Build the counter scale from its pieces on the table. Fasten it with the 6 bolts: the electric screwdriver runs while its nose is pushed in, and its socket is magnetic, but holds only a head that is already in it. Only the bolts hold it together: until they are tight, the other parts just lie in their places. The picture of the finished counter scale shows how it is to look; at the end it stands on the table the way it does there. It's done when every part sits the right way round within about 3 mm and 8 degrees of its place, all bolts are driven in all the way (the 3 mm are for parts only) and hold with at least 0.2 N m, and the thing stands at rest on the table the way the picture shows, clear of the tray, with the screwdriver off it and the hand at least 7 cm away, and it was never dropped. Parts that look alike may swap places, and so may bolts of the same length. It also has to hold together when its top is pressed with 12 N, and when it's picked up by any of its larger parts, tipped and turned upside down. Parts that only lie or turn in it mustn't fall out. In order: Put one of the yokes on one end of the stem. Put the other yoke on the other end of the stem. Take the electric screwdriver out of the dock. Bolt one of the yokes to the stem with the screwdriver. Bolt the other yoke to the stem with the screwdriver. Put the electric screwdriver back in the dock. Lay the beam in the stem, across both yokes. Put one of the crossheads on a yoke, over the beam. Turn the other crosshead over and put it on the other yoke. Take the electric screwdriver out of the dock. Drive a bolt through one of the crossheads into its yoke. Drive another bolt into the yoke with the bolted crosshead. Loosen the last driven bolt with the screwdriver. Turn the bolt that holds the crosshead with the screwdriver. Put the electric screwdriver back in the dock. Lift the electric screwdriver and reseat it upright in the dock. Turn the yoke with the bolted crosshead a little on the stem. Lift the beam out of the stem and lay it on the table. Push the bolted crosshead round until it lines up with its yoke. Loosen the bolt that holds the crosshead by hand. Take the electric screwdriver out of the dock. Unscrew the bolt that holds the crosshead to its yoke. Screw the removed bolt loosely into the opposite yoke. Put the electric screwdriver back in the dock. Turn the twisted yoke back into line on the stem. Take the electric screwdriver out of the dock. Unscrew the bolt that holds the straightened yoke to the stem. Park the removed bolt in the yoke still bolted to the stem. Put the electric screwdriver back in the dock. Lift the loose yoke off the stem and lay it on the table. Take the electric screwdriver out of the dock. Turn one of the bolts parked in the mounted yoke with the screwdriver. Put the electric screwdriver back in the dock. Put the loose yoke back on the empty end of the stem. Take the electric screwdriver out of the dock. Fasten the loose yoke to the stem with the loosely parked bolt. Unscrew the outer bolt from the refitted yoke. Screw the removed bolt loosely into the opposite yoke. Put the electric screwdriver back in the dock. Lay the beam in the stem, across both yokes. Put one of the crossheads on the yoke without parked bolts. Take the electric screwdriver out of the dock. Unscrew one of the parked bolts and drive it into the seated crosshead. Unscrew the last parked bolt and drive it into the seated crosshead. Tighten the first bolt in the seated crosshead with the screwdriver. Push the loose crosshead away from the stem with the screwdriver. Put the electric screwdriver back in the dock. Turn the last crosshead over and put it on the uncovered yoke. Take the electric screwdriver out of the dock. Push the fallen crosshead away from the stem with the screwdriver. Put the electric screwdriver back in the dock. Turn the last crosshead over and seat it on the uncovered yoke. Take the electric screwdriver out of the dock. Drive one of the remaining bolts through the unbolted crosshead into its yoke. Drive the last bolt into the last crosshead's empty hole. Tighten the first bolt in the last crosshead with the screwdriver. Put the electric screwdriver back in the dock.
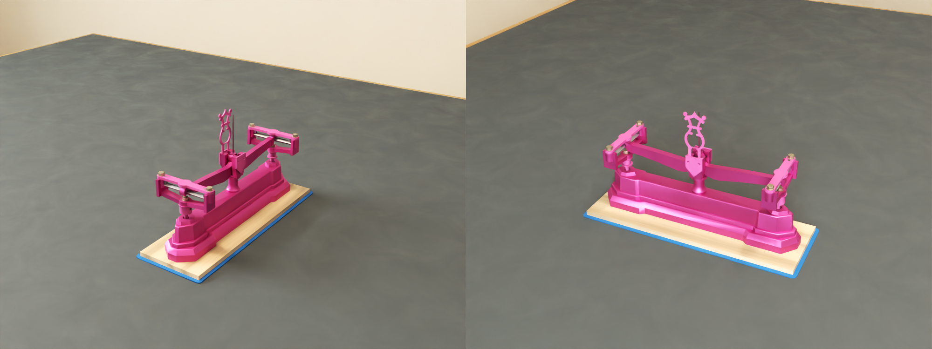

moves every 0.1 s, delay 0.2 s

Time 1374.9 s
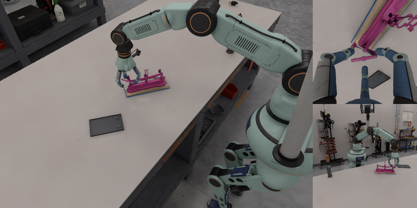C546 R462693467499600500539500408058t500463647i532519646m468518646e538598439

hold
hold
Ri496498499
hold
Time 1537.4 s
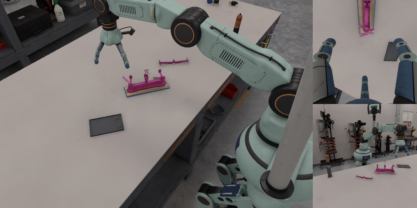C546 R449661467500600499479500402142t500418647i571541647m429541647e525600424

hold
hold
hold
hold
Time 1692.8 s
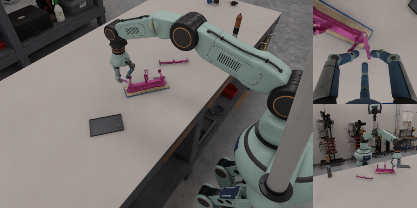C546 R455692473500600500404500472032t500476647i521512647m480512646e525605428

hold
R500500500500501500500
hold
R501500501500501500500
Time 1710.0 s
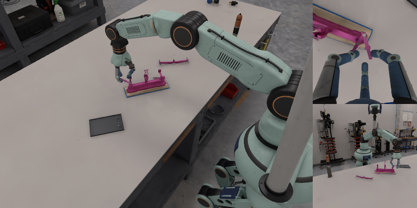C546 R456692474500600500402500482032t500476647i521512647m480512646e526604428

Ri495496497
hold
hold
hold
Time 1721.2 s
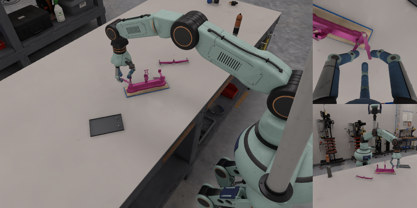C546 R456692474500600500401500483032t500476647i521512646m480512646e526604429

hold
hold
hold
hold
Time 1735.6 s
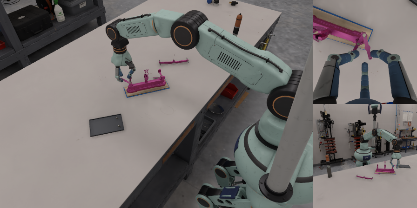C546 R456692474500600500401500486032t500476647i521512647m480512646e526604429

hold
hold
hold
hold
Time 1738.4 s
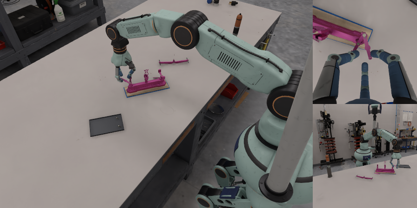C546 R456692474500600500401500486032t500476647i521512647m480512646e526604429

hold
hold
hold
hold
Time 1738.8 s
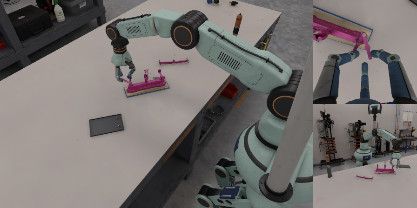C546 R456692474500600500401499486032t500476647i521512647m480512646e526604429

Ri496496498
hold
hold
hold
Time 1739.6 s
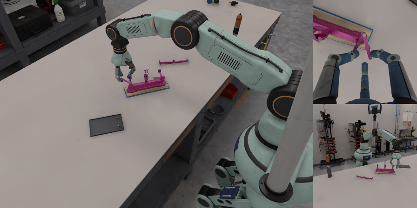C546 R456692474500600500401500486032t500476647i521512646m480512646e526604429

hold
Ri496496499
hold
hold
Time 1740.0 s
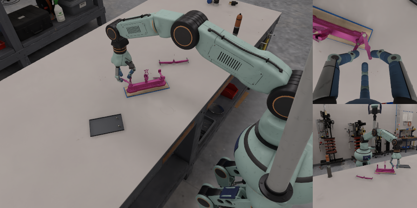C546 R456692474500600500401500486032t500476647i521512646m480512646e526604429

hold
hold
hold
hold
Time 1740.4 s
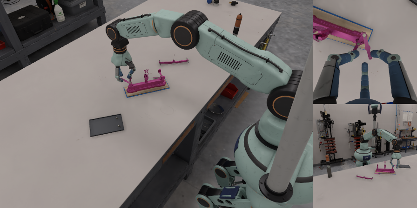C546 R456692474500600500401500486032t500476647i521512647m480512646e526604429

hold
hold
hold
hold
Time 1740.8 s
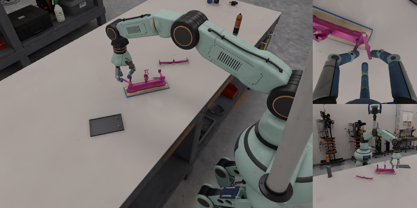C546 R456692474500600500401500486032t500476647i521512647m480512646e526604429

hold
hold
hold
hold
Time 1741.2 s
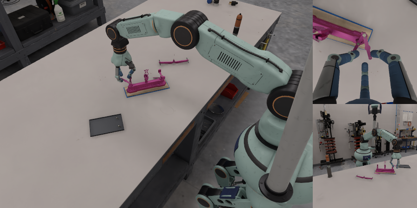C546 R456692474500600500401500486032t500476647i521512647m480512646e526604429

hold
hold
hold
hold
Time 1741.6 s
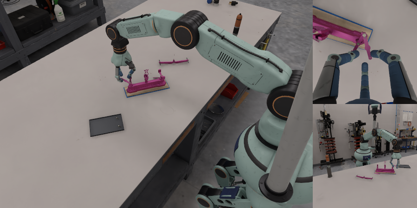C546 R456692474500600500401500486032t500476647i521512647m480512646e526604429

hold
hold
hold
hold
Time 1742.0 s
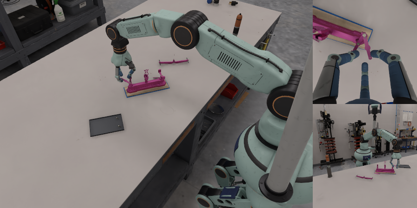C546 R456692474500600500401500486032t500476647i521512647m480512646e526604429

hold
hold
hold
hold
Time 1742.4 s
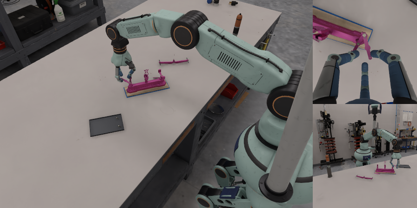C546 R456692474500600500401500486032t500476647i521512647m480512646e526604429

hold
hold
hold
hold
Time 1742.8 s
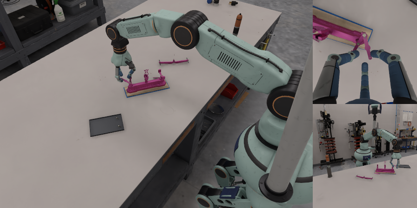C546 R456692474500600500401500486032t500476647i521512647m480512646e526604429

hold
hold
hold
hold
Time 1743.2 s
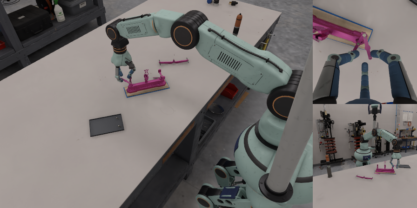C546 R456692474500600500401500486032t500476647i521512647m480512646e526604429

hold
R501501501500501500500
Ri495496499
R501500501500501499500
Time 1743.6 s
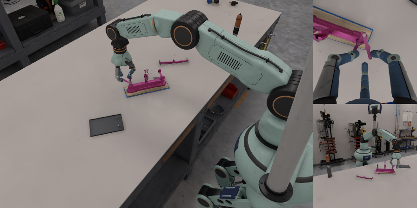C546 R456692474500600500401500486032t500476647i521512647m480512646e526604429

R501500501500502499500
R501501501500501500500i495496498
hold
R501500501
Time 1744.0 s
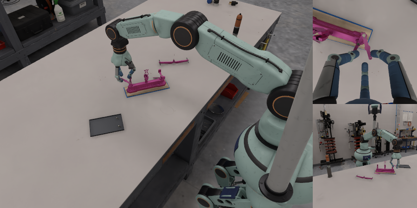C546 R456692474500600500401500488032t500476647i521512647m480512646e526604429

hold
Ri496496497
hold
hold
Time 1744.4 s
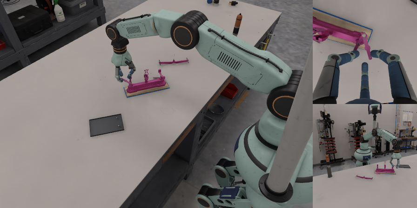C546 R456692474500600500401500488032t500476647i521512647m480512646e526604429

hold
hold
hold
hold
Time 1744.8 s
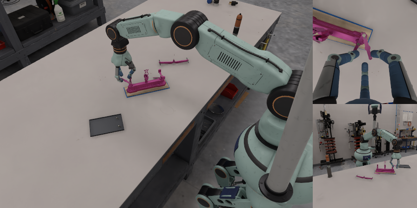C546 R456692475500600500401500488032t500476647i521512646m480512646e526604429

hold
hold
hold
hold
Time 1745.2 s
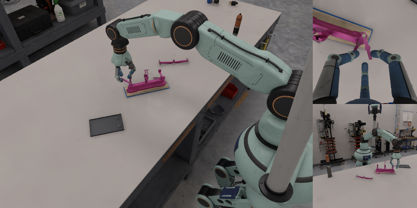C546 R456692475500600500401500488032t500476647i521512646m480512646e526604429

hold
Ri495496499
hold
hold
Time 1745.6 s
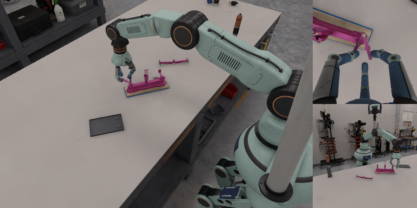C546 R456692475500600500401500488032t500476647i521512646m480512646e526604429

Ri495495498
hold
hold
hold
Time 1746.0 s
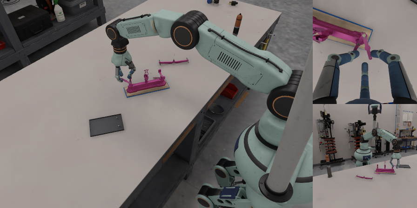C546 R456692475500600500401500488032t500476647i521512647m480512646e526604429

hold
hold
hold
hold
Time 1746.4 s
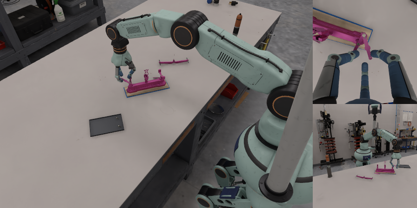C546 R456692475500600500401500488032t500476647i521512647m480512646e526604429

hold
hold
hold
Ri495495497
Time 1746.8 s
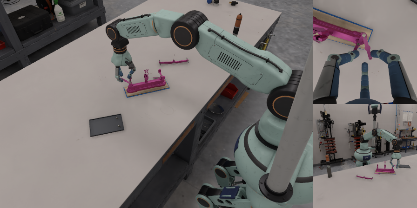C546 R456692475500600500401500488032t500476647i521512647m480512646e526604429

hold
hold
hold
hold
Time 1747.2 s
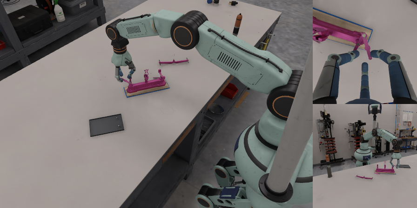C546 R456692474500600500401500488032t500476647i521512646m480512646e526604429

hold
hold
hold
hold
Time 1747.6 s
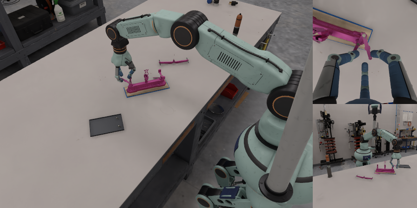C546 R456692474500600500401500488032t500476647i521512646m480512646e526604429

Ri496496498
hold
hold
hold
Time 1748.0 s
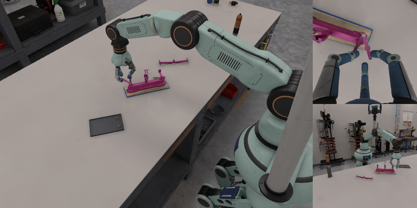C546 R456692475500600500401500488032t500476647i521512646m480512646e526604429

hold
hold
hold
hold
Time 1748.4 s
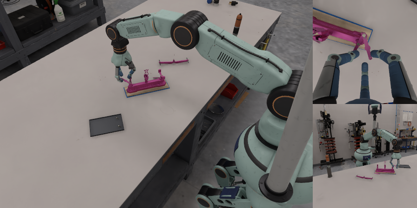C546 R456692475500600500401500488032t500476647i521512646m480512646e526604429

hold
hold
hold
hold
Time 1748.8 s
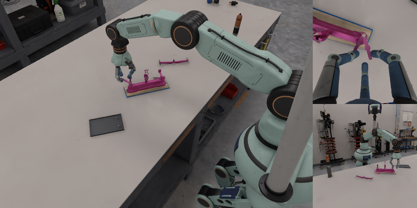C546 R456692475500600500401500488032t500476647i521512646m480512646e526604429

hold
hold
hold
hold
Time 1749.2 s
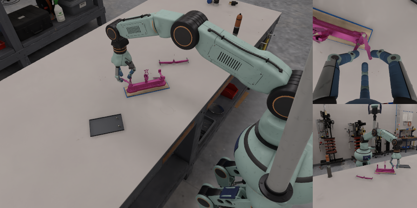C546 R456692475500600500401500488032t500476647i521512646m480512646e526604429

hold
hold
Ri495496499
hold
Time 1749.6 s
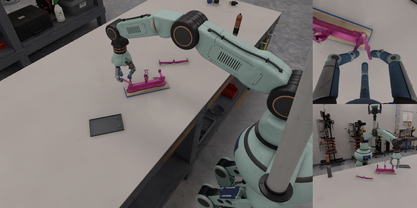C546 R456692475500600500401500488032t500476647i521512646m480512646e526604429

hold
Ri495495498
hold
hold
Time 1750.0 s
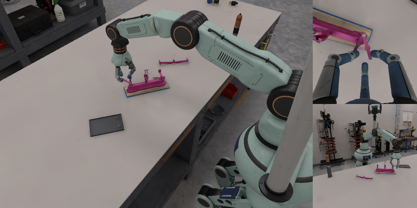C546 R456692475500600500401500488032t500476647i521512647m480512646e526604429

hold
hold
hold
hold
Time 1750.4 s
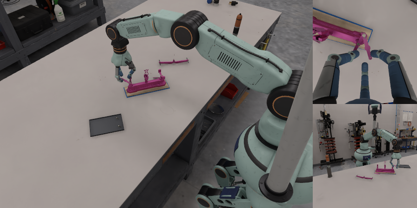C546 R456692475500600500401500488032t500476647i521512647m480512646e526604429

Ri495496497
hold
hold
hold
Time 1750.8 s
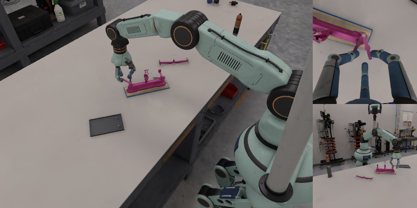C546 R456692474500600500401500488032t500476647i521512647m480512646e526604429

hold
hold
hold
hold
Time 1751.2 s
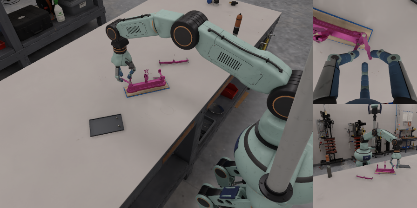C546 R456692474500600500401500488032t500476647i521512646m480512646e526604429

hold
hold
hold
hold
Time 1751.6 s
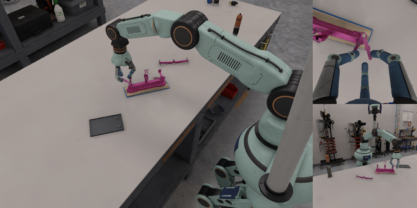C546 R456692474500600500401500488032t500476647i521512646m480512646e526604429

Ri496496498
hold
hold
hold
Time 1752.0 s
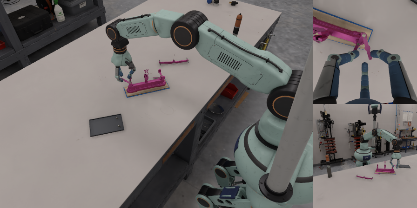C546 R456692475500600500401500488032t500476647i521512646m480512646e526604429

hold
hold
hold
hold
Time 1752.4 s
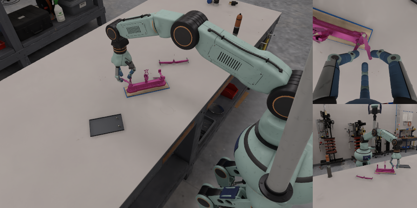C546 R456692475500600500401500488032t500476647i521512646m480512646e526604429

hold
Ri496496499
hold
hold
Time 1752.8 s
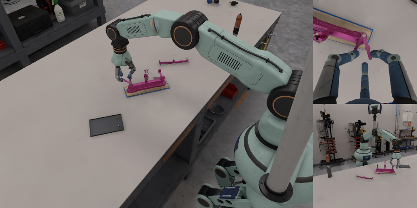C546 R457692475500600500401500488032t500476647i521512646m480512646e526604429

hold
hold
hold
hold
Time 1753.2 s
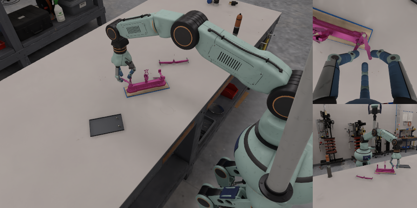C546 R457692475500600500401500488032t500476647i521512647m480512646e526604429

hold
hold
hold
hold
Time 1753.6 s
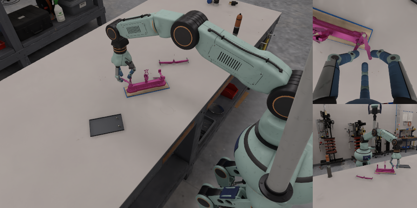C546 R457692475500600500401500488032t500476647i521512647m480512646e526604429

hold
Ri496496498
hold
hold
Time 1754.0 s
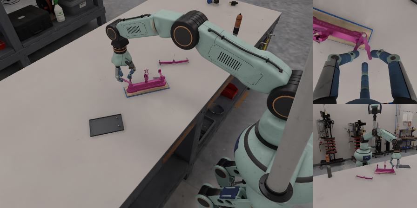C546 R457692475500600500401500488032t500476647i521512647m480512646e526604429

hold
hold
hold
hold
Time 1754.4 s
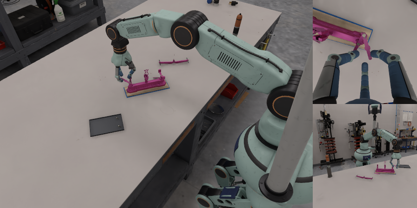C546 R456692475500600500401500488032t500476647i521512647m480512646e526604429

hold
hold
hold
Ri497496498
